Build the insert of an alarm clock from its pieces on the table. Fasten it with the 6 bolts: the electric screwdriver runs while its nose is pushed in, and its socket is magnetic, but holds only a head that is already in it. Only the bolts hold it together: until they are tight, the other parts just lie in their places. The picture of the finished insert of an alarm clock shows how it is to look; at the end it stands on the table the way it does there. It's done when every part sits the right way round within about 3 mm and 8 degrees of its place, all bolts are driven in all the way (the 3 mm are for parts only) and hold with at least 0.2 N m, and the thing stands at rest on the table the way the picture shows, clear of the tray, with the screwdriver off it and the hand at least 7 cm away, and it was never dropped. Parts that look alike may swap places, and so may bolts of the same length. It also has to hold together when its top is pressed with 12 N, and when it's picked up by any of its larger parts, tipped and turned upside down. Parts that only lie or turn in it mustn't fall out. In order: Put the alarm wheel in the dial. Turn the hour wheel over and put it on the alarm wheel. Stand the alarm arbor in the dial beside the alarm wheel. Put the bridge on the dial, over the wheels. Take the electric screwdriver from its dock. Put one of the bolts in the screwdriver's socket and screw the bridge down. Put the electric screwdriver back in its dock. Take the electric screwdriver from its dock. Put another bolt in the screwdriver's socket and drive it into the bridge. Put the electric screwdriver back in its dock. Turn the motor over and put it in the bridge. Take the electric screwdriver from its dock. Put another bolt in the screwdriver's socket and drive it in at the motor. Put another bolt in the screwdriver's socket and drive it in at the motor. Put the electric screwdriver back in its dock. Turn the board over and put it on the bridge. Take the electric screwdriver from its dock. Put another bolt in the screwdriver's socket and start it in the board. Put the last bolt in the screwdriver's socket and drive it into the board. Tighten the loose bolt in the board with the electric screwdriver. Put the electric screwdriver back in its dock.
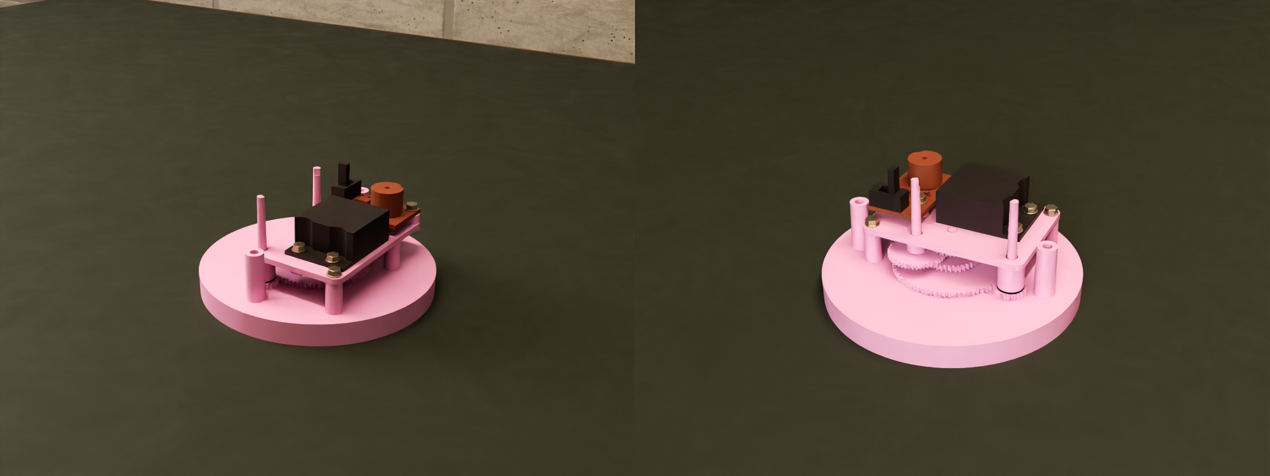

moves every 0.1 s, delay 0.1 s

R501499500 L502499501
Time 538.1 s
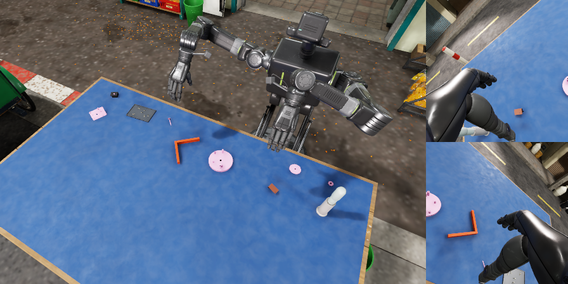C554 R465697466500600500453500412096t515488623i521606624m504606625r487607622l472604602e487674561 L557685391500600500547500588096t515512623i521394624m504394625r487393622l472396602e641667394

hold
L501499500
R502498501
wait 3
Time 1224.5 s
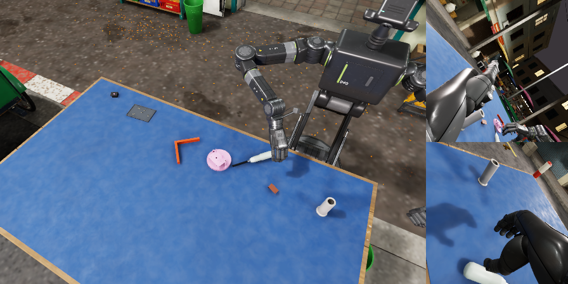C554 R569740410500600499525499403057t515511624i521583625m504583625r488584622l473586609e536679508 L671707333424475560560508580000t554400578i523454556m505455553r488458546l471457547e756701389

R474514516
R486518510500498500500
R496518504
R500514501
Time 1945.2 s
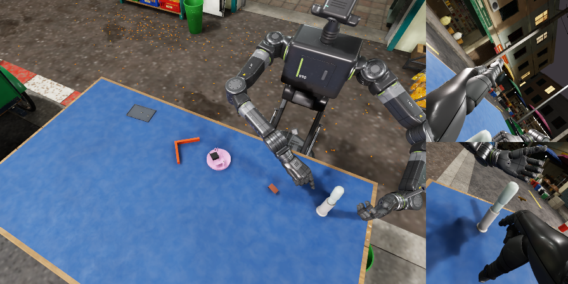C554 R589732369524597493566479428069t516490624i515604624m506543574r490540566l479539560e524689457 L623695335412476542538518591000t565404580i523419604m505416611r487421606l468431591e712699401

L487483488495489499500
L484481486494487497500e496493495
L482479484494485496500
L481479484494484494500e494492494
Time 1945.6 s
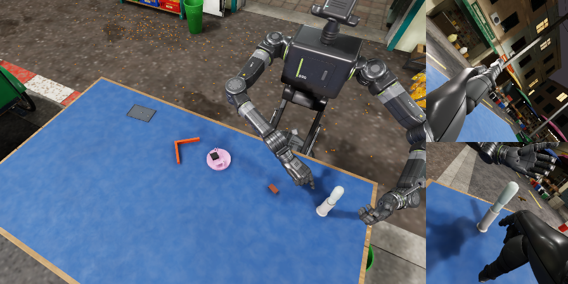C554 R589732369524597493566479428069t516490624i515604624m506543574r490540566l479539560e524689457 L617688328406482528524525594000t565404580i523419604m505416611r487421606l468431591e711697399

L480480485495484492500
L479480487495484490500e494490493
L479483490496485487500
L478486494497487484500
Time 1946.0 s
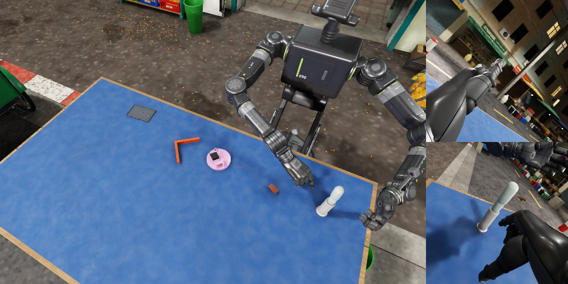C554 R589732369524597493566479428069t516490624i515604624m506543574r490540566l479539560e524690457 L608681321400495507505530595000t565404580i523419604m505416611r487421606l468431591e708693397

L478488498497488481500
L482492501498490478500e493485494
L487494504498491475500
L491497510498494473500e495485495
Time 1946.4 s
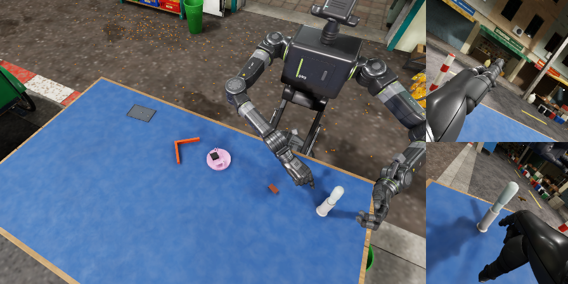C554 R589732369524597493566479428069t516490624i515604624m506543574r490540566l479539560e524689457 L600678319403523491499533594000t565404580i523419604m505416611r487421606l468431591e706687394

L494500515497497471500e496486495
L496502520498501470500e496485496
L499504525499504469500e496485496
L502503530499506469500
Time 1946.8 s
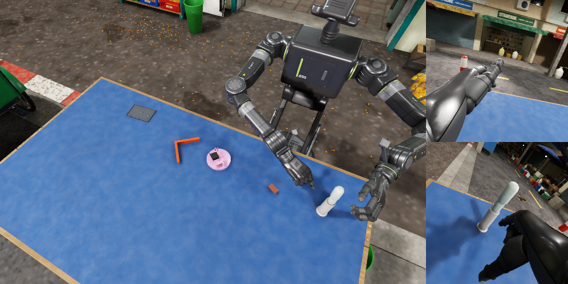C554 R589732369524597493566479428069t516490624i515604624m506543574r490540566l479539560e524689457 L598680325421560487511534593000t565404580i523419604m505416611r487421606l468431591e704681393

L505505534499509469500e496487497
L509503535499511471500
L512504535500512472500
L514503534499513474500e497489498
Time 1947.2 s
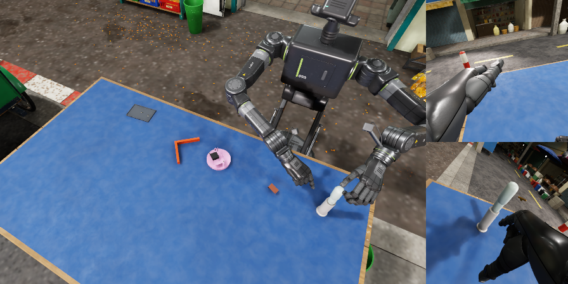C554 R589732369524597493566479428069t516490624i515604624m506543574r490540566l479539560e524689457 L602684339452587494536526590000t565404580i523419604m505416611r487421606l468431591e703675392

L515501532499513476500
L515500529500512479500
L515498526500511481500
L513498522500510484500
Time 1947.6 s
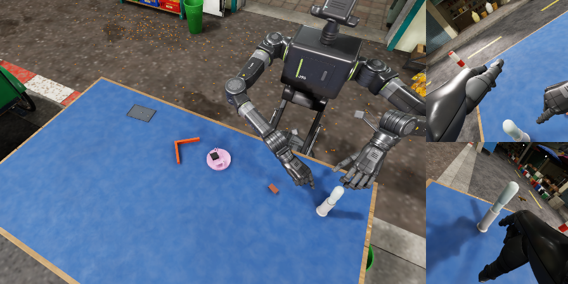C554 R589732369524597493566479428069t516490624i515604624m506543574r490540566l479539560e524689457 L610686352482598499558511581000t565404580i523419604m505416611r487421606l468431591e703671392

L511498517500508488500
L508498513501506491500
L505498508501504494500
L502499504
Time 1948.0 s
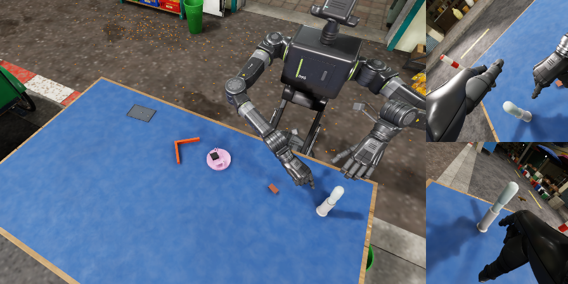C554 R589732369524597493566479428069t516490624i515604624m506543574r490540566l479539560e524690457 L615685358499600500567501574000t565404580i523419604m505416611r487421606l468431591e703669392

hold
hold
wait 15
Lt500501500i500500501
Lt508511508i500497508m500498502r500502500
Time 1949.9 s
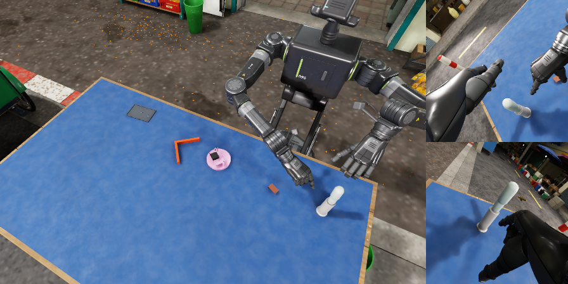C554 R589732369524597493566479428069t516490624i515604624m506543574r490540566l479539560e524690457 L616686358500600500568500573000t565404580i523419605m505416611r487421606l468431591e703669392

Lt511541526i500489517m500495505r500509497l501505499
Lt492571541i500480518m501485512r501527485l503515494
Lt452589536i501478510m501484511r503534469l508526481
Lt446566520i500491503m501485507r503526466l509524473
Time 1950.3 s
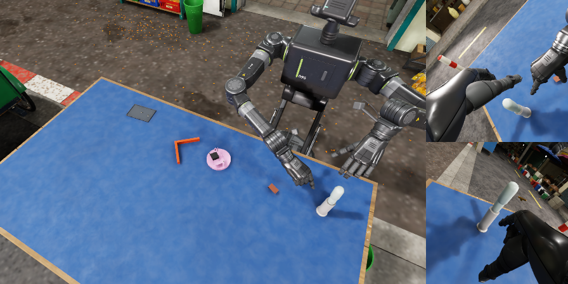C554 R589732369524597493566479428069t516490624i515604624m506543574r490540566l479539560e524690457 L616686358500600500568500573056t560470621i523398624m505402622r488448590l470448584e703669392

Lt457538504i500498501m501492503r502512477l509514477
Lt482518496i500499500l505503487
Lt492509498i500499500r500501496l502500495
Ll501500498
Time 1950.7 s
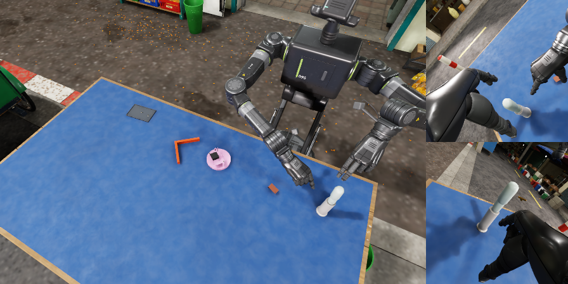C554 R589732369524597493566479428069t516490624i515604624m506543574r490540566l479539560e524690457 L616686358500600500568500573096t517511623i524394624m506394625r490460567l479461561e703669392

Lr500500499
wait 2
R498499502 L498500502t499496501i500504501m500504500
R494498504500502500500 L494504503t499491501i500510501m500510500
R488498506501504501500 L489511504500501501500t500489501i500512501m500512500
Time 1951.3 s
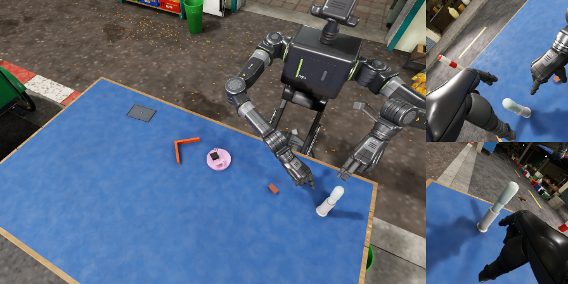C554 R589732369524597493566479428069t516490624i515604624m506543574r490540566l479539560e523689458 L615686358500600500568500573096t515510624i524397625m506396625r490460566l479461560e702669392

R482498508501505502500 L483520506501501502500t500487500i500511500m500512500
R476498509501507503500 L477527507502501502500t500488500i500511500m500512500
R469498511502509503500e482488515 L473532507502501502500t500488500i500510500m500512500
R464497512502510503500 L471535507501502503500t500487500i500511500m500512500e485520495
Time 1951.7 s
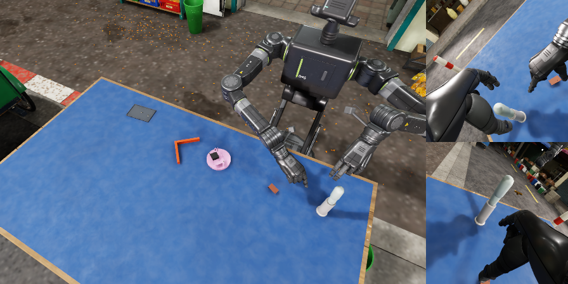C554 R580732372520598493559482422069t516490624i515604624m506543574r490540566l479539560e516686463 L607696360497600503569500572067t515494624i523413626m506412625r490460566l479461560e698674390

R463497513502510504500 L470537509502502504500t500488500i500511500m500512500
R463498514503510504500 L470538510502502503500t500499500i500500499m500501500
R462496515503511504500 L470537509502501503500t501489498i500505499m500506498r500500498l500500499
R461497516503511504500e483488521 L469538510502501504500t502476495i499512498m500512497r500500497l500500497
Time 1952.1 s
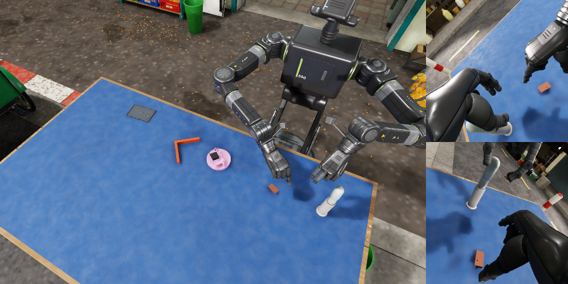C554 R565731377514599494548488413069t516490624i515604624m506543574r490540566l479539560e508682471 L595712364494600506571501570047t515484624i523421625m506422625r490460566l479461560e691683388

R461499516502511504500 L469537509502501504500t503463489i499520497m499519495r500500497l501500497
R461499515502511504500 L469537509501502503500i499517497m499516496r500500497
R462499516503511504500 L469537510501502503500t498517505i501494502m500493503r500500502l500500502
R463498515503511504500e488491519 L470537510502502503500t497528509i501488503r500500502l500500502
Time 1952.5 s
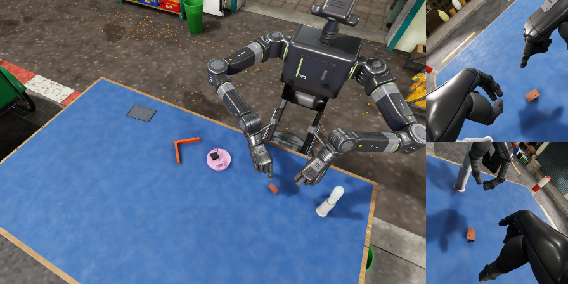C554 R548731384507600495533493406069t516490624i515604624m506543574r490540566l479539560e502678480 L582728367489599509572502569000t518450615i523440623m505441621r490460562l479461557e682692388

R464498514502511504500 L471537509502501504500t498526507e478520503
R466497512502510503500 L475536508501501503500r500500502l500500501
R470497511502508503500 L483533508
R476498509502507503500 L491529507500500501500r500500501
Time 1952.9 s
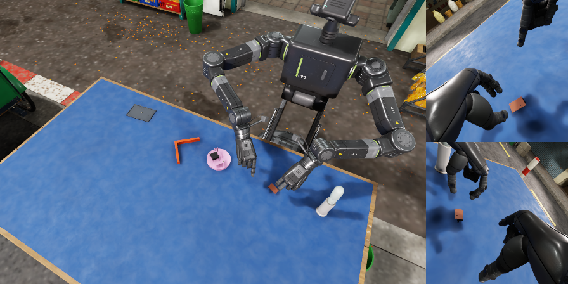C554 R533730389502600498519497402069t516490624i515604624m506543574r490540566l479539560e498675488 L570743371486598512574502567036t515479624i524428626m506427625r490460566l479461559e674700390

R484498506502505502500 L496522504
R490498503501503501500 L498515502
R496498501 L500506501
R499498501
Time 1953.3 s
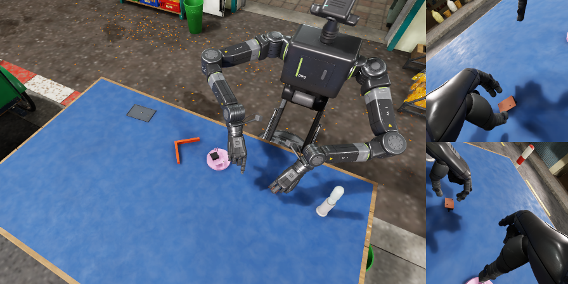C554 R526730391500600500513500401069t516490624i515604624m506543574r490540566l479539560e497675490 L568752372485598512574503568037t515479624i524428626m506427625r490460566l479461559e673704391

hold
hold
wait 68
L500501500
L499507501
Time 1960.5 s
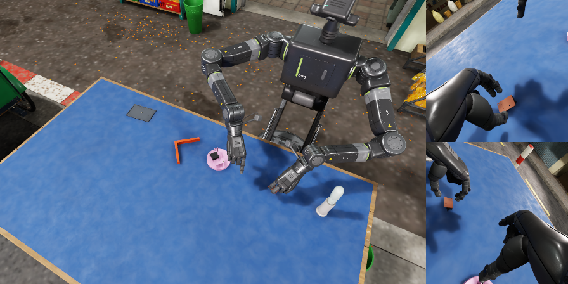C554 R526730391500600500513500401069t516490624i515604624m506543574r490540566l479539560e497675490 L568752372485598512574503568037t515479624i524428626m506427625r490460566l479461559e673704391

L499512501501500501500
L499513501
L499511501
L499511503
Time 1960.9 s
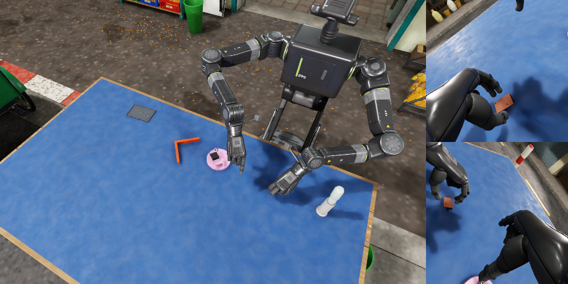C554 R526730391500600500513500401069t516490624i515604624m506543574r490540566l479539560e497675490 L567757372484598513574503568037t515479624i524428626m506427625r490460566l479461559e672707392

L500508503
L500504502
hold
hold
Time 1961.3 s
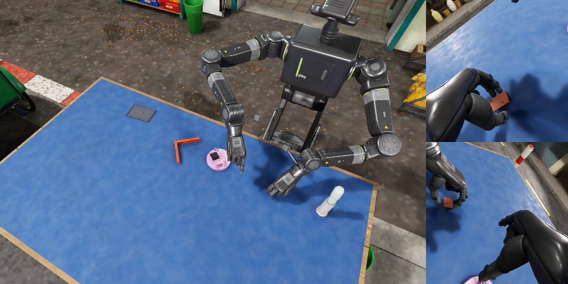C554 R526730391500600500513500401069t516490624i515604624m506543574r490540566l479539560e497675490 L567760373484598513574503568037t515479624i524428626m506427625r490460566l479461559e671708393

Lt500499500i500502500m500501500
Lt500495500i500506500m500505500
hold
Lt500495500i500506500m500505500
Lt500496500i500505500m500505500
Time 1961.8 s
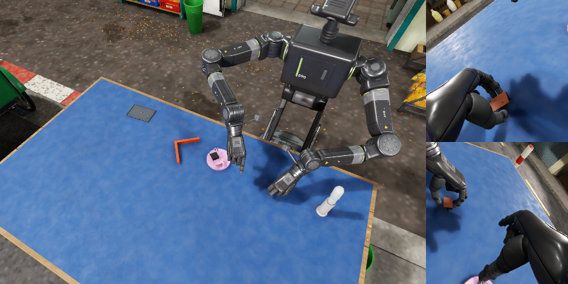C554 R526730391500600500513500401069t516490624i515604624m506543574r490540566l479539560e497675490 L567760373484598513574503568027t515475624i524434626m506432625r490460566l479461559e671708393

Lt500496500m500505500
Lt500499500i500501500m500501500
Lt500495499i500503499m500502499r500500499l500500499
Lt500494499i500504499m500502499r500500497l501500497
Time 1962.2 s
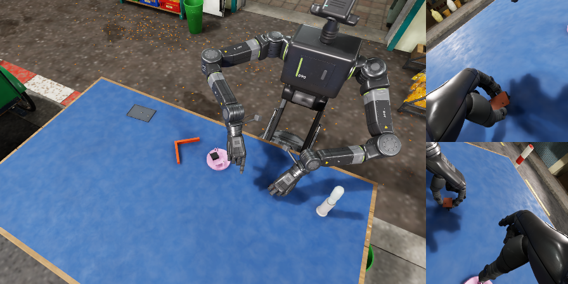C554 R526730391500600500513500401069t516490624i515604624m506543574r490540566l479539560e497675490 L567760373484598513574503568021t515472625i524436626m506436625r490460566l479461559e671708393

L501497500m500503499
L500494500r500500497
L500489500m500503499r500500497l500500498e499492496
L500484500t501494498m500503499
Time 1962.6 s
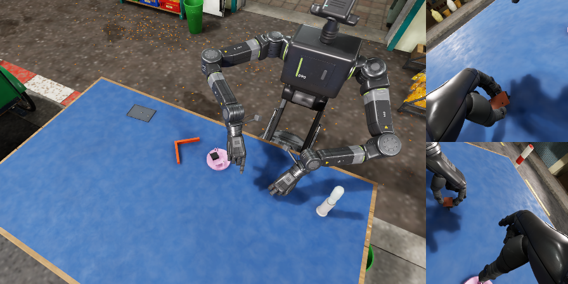C554 R526730391500600500513500401069t516490624i515604624m506543574r490540566l479539560e497675490 L567759373484598513574503568018t515471624i524439625m506436625r490460563l479461557e671707392

L501478500r500499498l500499498
L501473501r500499498
L501472500t500495499i499503499l500499499
L502476500r500499499l500499499
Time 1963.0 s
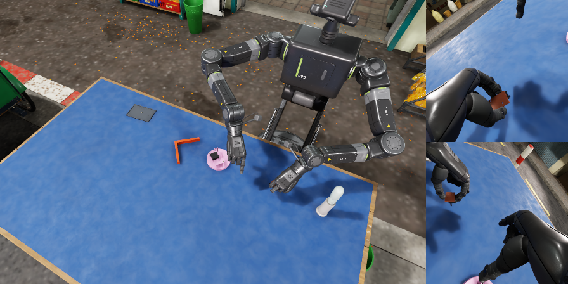C554 R526730391500600500513500401069t516490624i515604624m506543574r490540566l479539560e497675490 L567750373484598513574503568018t515470624i524439625m506436625r490459560l479460554e672702390

L502485500
L501494501i500502500
hold
hold
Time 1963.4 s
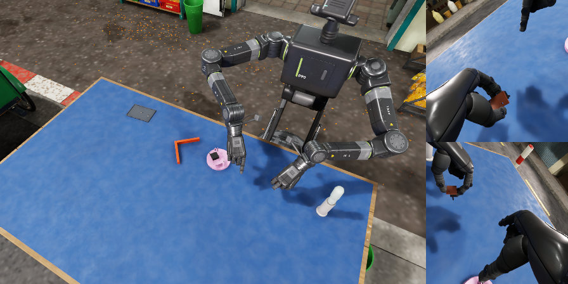C554 R526730391500600500513500401069t516490624i515604624m506543574r490540566l479539560e497675490 L567745373484598513574503568018t515471624i523439625m506437625r490459559l478459554e672701390

hold
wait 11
Lt501495499
hold
hold
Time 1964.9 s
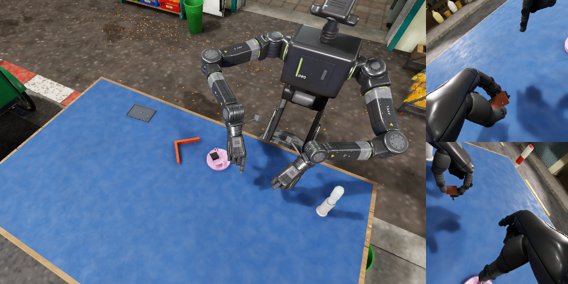C554 R526730391500600500513500401069t516490624i515604624m506543574r490540566l479539560e497675490 L567745373484598513574503568018t516471624i524439625m506437625r490459559l478459554e672701390

hold
hold
hold
hold
hold
hold
hold
hold
Lt500495499
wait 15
Lm500502500
hold
hold
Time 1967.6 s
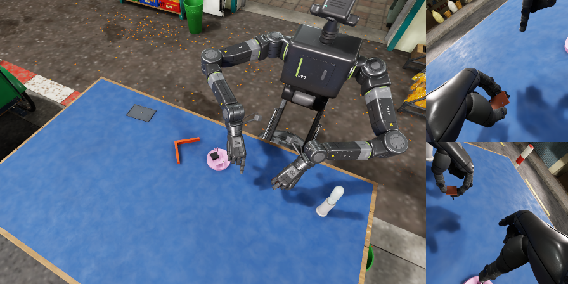C554 R526730391500600500513500401069t516490624i515604624m506543574r490540566l479539560e497675490 L567745373484598513574503568018t515471624i524439625m506436625r490459559l478459554e672701390

Lt500496499
Ll500501501
Lt500497499i500501499r500500501
hold
Li500501500r500500502l501500501
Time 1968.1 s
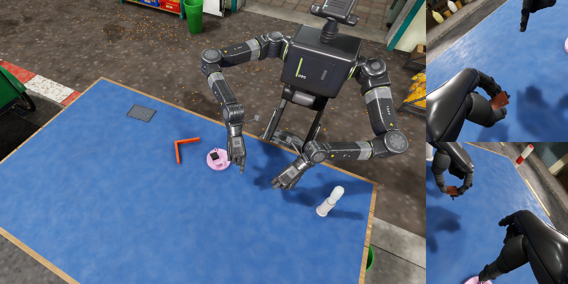C554 R526730391500600500513500401069t516490624i515604624m506543574r490540566l479539560e497675490 L567745373484598513574503568018t515471624i524439625m506437626r490459560l478460554e672701390

Lt500495499i500502500
Lt500494499r499500500
Lm500503499r499500498l500500499
hold
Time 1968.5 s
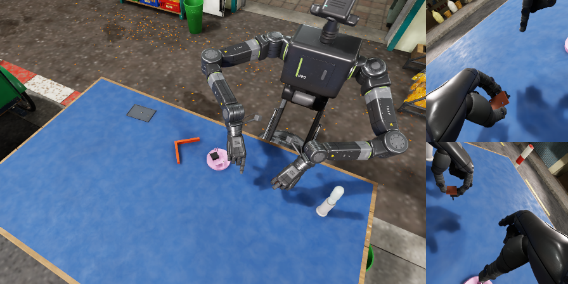C554 R526730391500600500513500401069t516490624i515604624m506543574r490540566l479539560e497675490 L567745373484598513574503568018t515471624i524439625m506437626r490459560l479460555e672701390

Lt500495499
Lt500496499m500502499
Lt500497499r500500501
Li500501500l500500501
Lr500500502
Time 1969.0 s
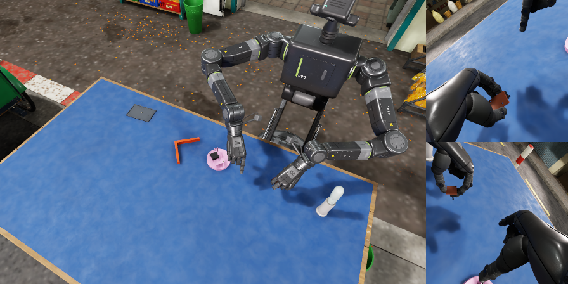C554 R526730391500600500513500401069t516490624i515604624m506543574r490540566l479539560e497675490 L567745373484598513574503568018t515471624i524439625m507437625r490459560l478460554e672701390

Lt500495499r500500501
Lt500494499i499502499m499503499
Lr500500499l501500499
hold
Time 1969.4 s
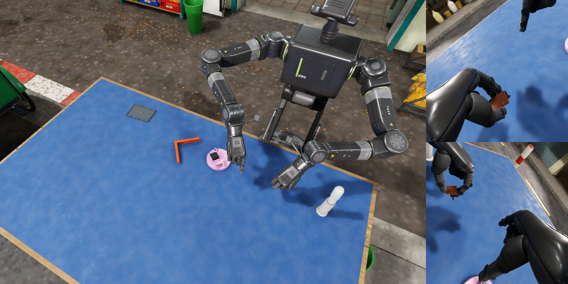C554 R526730391500600500513500401069t516490624i515604624m506543574r490540566l479539560e497675490 L567745373484598513574503568018t515471624i523439625m506437625r490459561l478460555e672701390

Lm500503499r500499498
hold
hold
hold
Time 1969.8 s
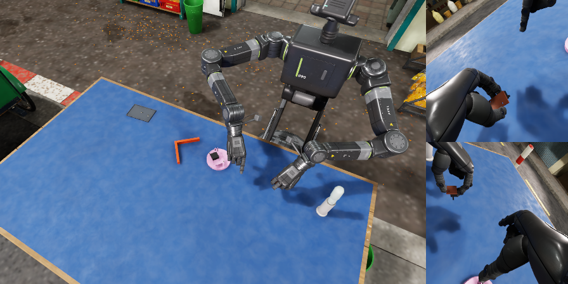C554 R526730391500600500513500401069t516490624i515604624m506543574r490540566l479539560e497675490 L567745373484598513574503568018t515471624i523439625m506437625r490458559l479460554e672701390

hold
Li500502500
hold
Lt500495499
Lt500496499m500502499
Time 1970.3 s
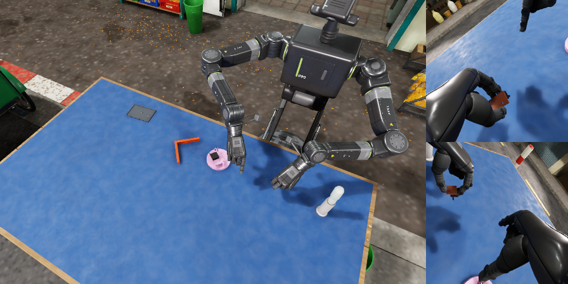C554 R526730391500600500513500401069t516490624i515604624m506543574r490540566l479539560e497675490 L567745373484598513574503568018t515471624i524439626m506437625r490458559l479460554e672701390

Lt500497499i500501499r500500501
Lt500498500i500501500r500501501l500500501
Lt500497500r500501502l500500502
Lt501495499l500500501
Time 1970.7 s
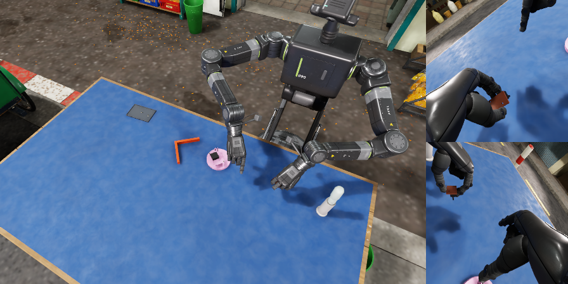C554 R526730391500600500513500401069t516490624i515604624m506543574r490540566l479539560e497675490 L567745373484598513574503568018t515472625i524439626m506437625r490459561l479460555e672701390

hold
Lt500497499
Lm500501500
Lt500498500l500500501
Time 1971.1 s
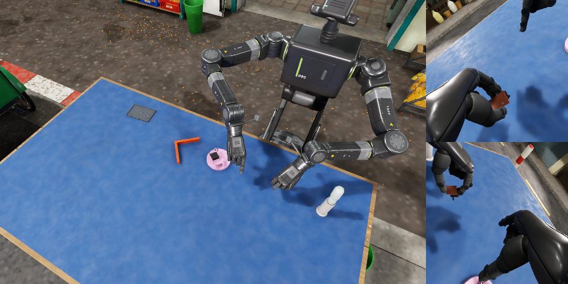C554 R526730391500600500513500401069t516490624i515604624m506543574r490540566l479539560e497675490 L567745373484598513574503568018t515471624i524439626m506437625r490459561l479460555e672701390

Lt500498500r500500501
Lr500500502l501500502
Ri500501500
Rt500499500
Rt500498499i500502499
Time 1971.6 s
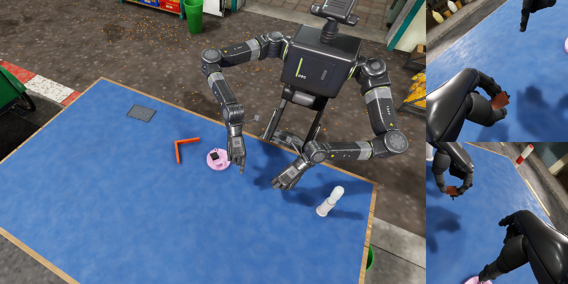C554 R526730391500600500513500401069t515489623i515603625m506543574r490540566l479539560e497675490 L567745373484598513574503568019t515472625i524439626m506437625r490459563l479460557e672701390

hold
hold
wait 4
Lm500501500
Lt500498500i500500499r500501501l500501501
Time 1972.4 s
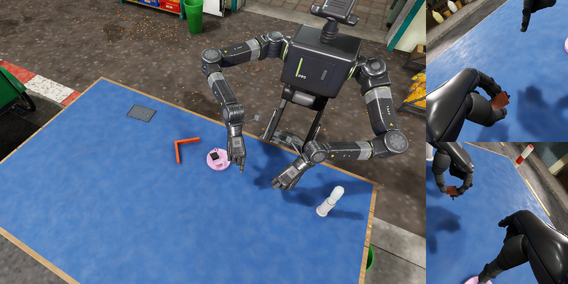C554 R526730391500600500513500401070t516488623i515602625m506543574r490540566l479539560e497675490 L567745373484598513574503568019t515472625i524439626m506437625r490459563l479460557e672701390

hold
Rt499505502i499499501
R500499501501502499500t499511502i499493501 L500498502500500501500t500499499
R500498502502504497500t500515501i500488500 L499497503501500502500
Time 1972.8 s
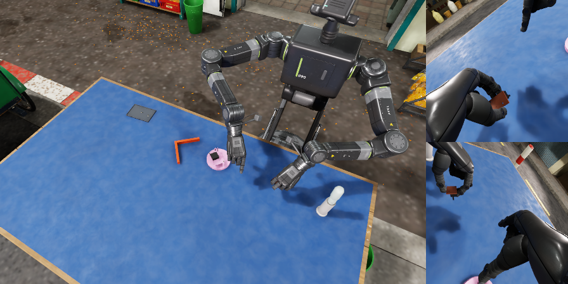C554 R526730391500600500513500401067t515490624i515601625m506543574r490540566l479539560e497675490 L567745373484598513574503568019t515472625i524439625m506436626r490460564l479461558e672701390

R500497503504506494500i500488500 L499496504501499504500
R500497505506508492500i500490500 L499496506502499505500t500497499m500502499
R500497506507510489500t500504499i500489500 L498496508503499507500t501493499i500502500m500503499r500499499l500499499
R499497507507511488500t499509500i500495500 L497495509503500508500r500499497l500499498
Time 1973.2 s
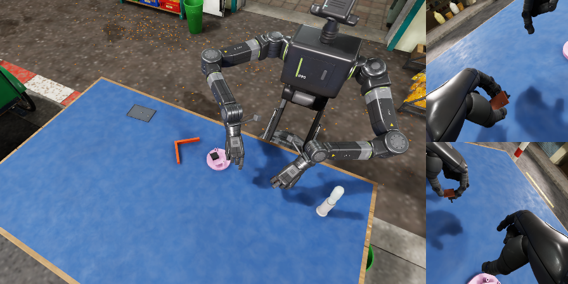C554 R526729393510599506503506400046t515504624i515586626m506543574r490540566l479539560e497675490 L566744375478596515573506569019t515471624i524439625m506437625r490460564l479461558e674703391

R498497507508512487500t499511500i500496500 L497494510503499510500m500503499r500500497l500500497
R499497508508512487500t500502500i500497500 L496492512504499511500t500495499r500500497l500500498
R499497508508512487500t501510499i501485498m500500498r500500499l500500499e499499502 L496492513504499511500t500497499m500502499r500499498l500499498
R498496508508512487500t502523496i503472494m500500497r500500497l500500497 L496493513504499511500t500498499i500501500r500499499l500499499
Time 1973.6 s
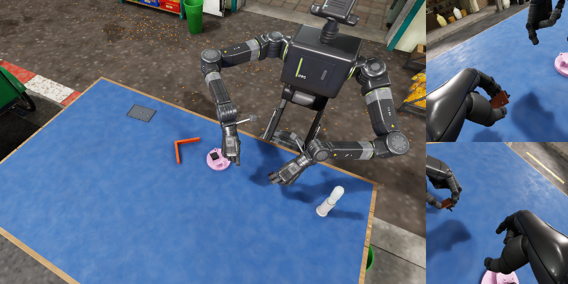C554 R526729396530594513488517402034t515512625i515579626m506543574r490540566l479539559e497675491 L564741379465592520571512570018t516470624i524439625m507437625r490459561l479460555e678707392

R498496508508512487500t503534492i504468490m500500497 L496494513504499511500r500500501l501500500
R499497508508512487500t500494501i499512502m500500502r500500501l500500501 L496494513504499511500t500498500m500501500l501501502e507509506
R498497508508512487500m500500502l500500502 L495494512504499511500t500496500r500500502
R498496508508512487500t498479504m500500502 L494494512504499511500t500496499m500502499r500500501l500500501
